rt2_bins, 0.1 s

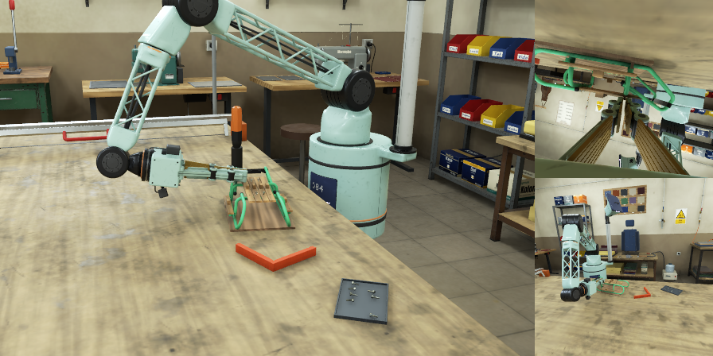R 579 87 96, -83 54 -14, -55 -84 -3, 6. Base. Camera 1497 1235 547, -64 -71 -30, -75 66 1

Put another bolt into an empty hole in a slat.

0 128 128 128 128 128 128 225 128 128 128
